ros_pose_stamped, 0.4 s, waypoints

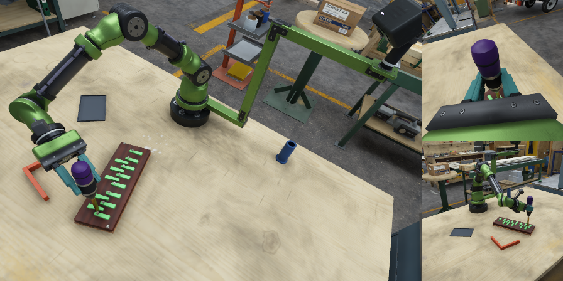R 522 57 935, 14 90 -41, 99 -15 0, 37. Camera 654 378 1460, -62 -24 -74, -53 83 18
pose: {position: {x: 0.5222, y: 0.0566, z: 0.9355}, orientation: {x: -0.638, y: -0.547, z: -0.412, w: 0.352}}
gripper: {position: 0.0371}

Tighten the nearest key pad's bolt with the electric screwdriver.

pose: {position: {x: 0.5373, y: 0.0608, z: 0.9410}, orientation: {x: -0.635, y: -0.546, z: -0.417, w: 0.355}}
gripper: {position: 0.0001}
